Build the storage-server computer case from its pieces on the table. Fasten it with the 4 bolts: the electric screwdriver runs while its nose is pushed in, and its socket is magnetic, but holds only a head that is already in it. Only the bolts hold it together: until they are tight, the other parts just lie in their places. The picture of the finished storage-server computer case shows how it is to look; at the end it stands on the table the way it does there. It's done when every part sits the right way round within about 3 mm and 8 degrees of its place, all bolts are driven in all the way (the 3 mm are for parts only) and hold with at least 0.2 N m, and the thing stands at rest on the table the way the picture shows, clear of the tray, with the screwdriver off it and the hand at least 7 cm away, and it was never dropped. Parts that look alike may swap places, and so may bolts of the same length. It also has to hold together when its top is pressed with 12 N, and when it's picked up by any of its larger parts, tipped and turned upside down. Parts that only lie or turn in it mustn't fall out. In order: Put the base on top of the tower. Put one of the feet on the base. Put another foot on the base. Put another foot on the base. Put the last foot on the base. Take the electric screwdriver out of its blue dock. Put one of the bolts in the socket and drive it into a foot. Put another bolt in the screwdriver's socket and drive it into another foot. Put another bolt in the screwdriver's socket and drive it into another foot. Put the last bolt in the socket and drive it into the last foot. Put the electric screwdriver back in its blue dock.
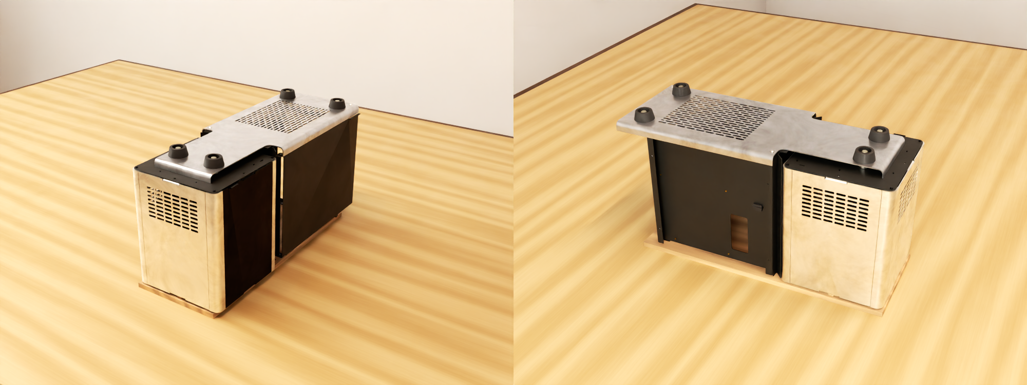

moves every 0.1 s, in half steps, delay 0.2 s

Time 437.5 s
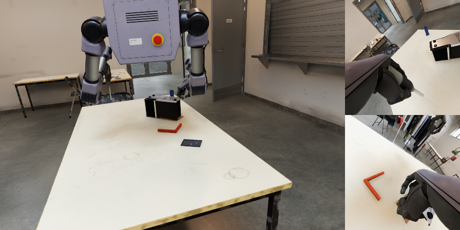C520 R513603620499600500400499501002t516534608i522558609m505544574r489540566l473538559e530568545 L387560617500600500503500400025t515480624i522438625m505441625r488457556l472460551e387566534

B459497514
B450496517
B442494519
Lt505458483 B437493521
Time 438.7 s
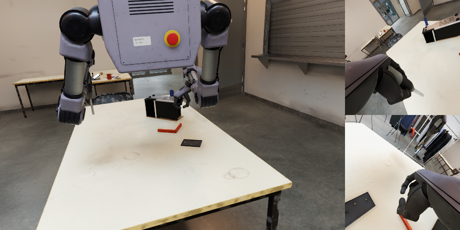C520 R507603560500600500401499485002t516534608i522558609m505544574r489540566l473538559e534568491 L383560538500600500518500402025t515480624i522439625m505441625r488457556l472460551e394566458

B489499504
hold
hold
hold
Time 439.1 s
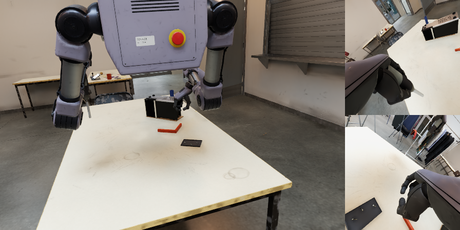C520 R507603551499600500401499483002t516534608i522558609m505544574r489540566l473538559e536568481 L383560527500600500520500402025t515480624i522439625m505441625r488457556l472460551e397566445

hold
hold
hold
hold
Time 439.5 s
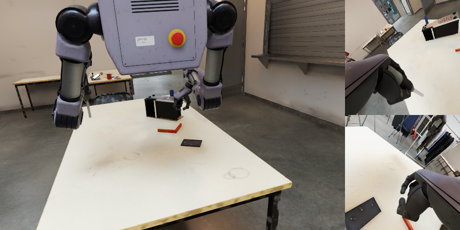C520 R506603552499600500401499483002t516534608i522558609m505544574r489540566l473538559e535568482 L383560528500600500520500402025t515480624i522439625m505441625r488457556l472460551e397566446

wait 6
Lt505459483
hold
hold
hold
R502510499
R502528496
R503554494
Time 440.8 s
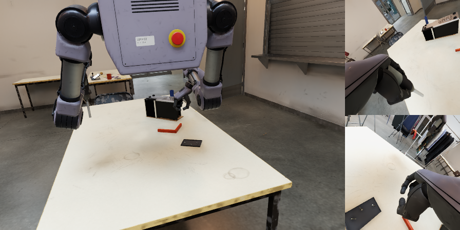C520 R506603552499600500401499483002t516534608i522558609m505544574r489540566l473538559e536568481 L383560528500600500520500402025t515480624i522439625m505441625r488457556l472460551e397566445

R502580492
R502596492
R503598494
R502598496502502499500
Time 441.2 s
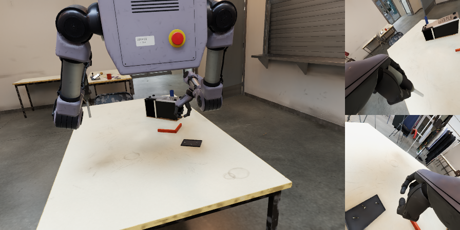C520 R507617551499600499401499483002t516534608i522558609m505544574r489540566l473538559e536569479 L383560528500600500520500402025t515480624i522439625m505441625r488457556l472460551e397566445

R503600498
R504582500
R504560500
R501532502
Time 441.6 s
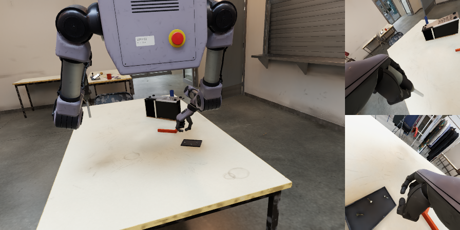C520 R508638550500600499401500484002t516534608i522558609m505544574r489540566l473538559e535569480 L383560528500600500520500402025t515480624i522439625m505441625r488457556l472460551e397566446

hold
Lt506459483
R500500500
hold
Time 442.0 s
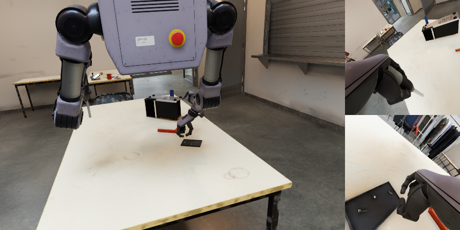C520 R508644550500600500401500484002t516534608i522558609m505544574r489540566l473538559e535568483 L383560528500600500520500402025t515480624i522439625m505441625r488457556l472460551e397566445

hold
Lm500517491
hold
hold
Lt504459484
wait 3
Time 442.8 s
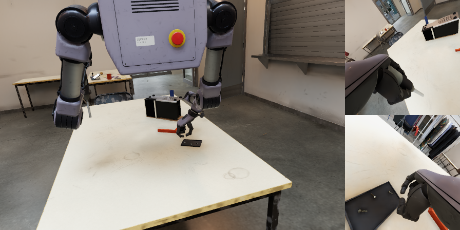C520 R508644550500600500401500484002t516534608i522558609m505544574r489540566l473538559e535568483 L383560528500600500520500402025t516480624i522438625m505441625r488457556l472460551e397566445

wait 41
R499502498t500499500i500501500
R499510487499498505500
R499520475497494511500
R499528475495492512500
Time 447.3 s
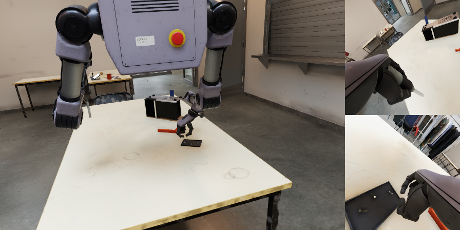C520 R508644550500600500401500484003t516534608i522559609m505544574r489540566l473538559e535568483 L383560528500600500520500402025t515480624i522439625m505441625r488457556l472460551e397566445

R500528484495494512500
R499516494498496508500
hold
hold
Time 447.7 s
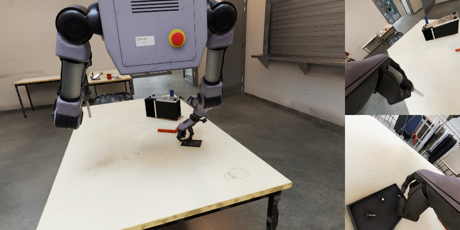C520 R508649545492600497402492480003t516533608i522559609m505544574r489540566l473538559e537567484 L383560528500600500520500402025t515480624i522439625m505441625r488457556l472460551e397566445

R498500501
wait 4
R500502500
R500504500
R498506501
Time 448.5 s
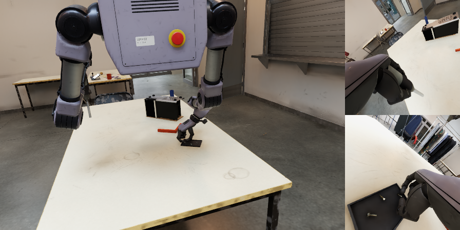C520 R508650545491600497403490479003t516533608i522559609m505544574r489540566l473538559e537567484 L383560528500600500520500402025t515480624i522439625m505441625r488457556l472460551e397566445

R498506501
R500500500
R500498500
Ri500501501
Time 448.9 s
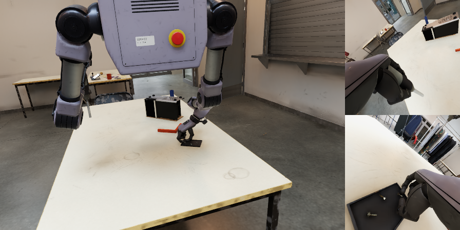C520 R507651545491599497403490479003t516533608i522559608m505544574r489540566l473538559e537567485 L383560528500600500520500402025t515480624i522439625m505441625r488457556l472460551e397566445

hold
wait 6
R498502501
R498504501
R500504500
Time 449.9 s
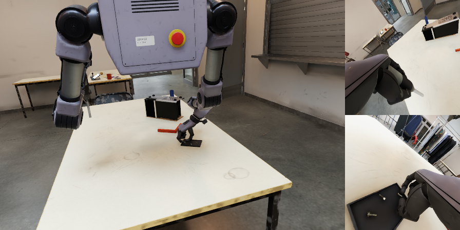C520 R507650545491600497403490479003t516533608i522559609m505544574r489540566l473538559e537567485 L383560528500600500520500402025t515480624i522439625m505441625r488457556l472460551e397566445

R504504502499500498500
R506504503
R509502504
R508502502500500500500
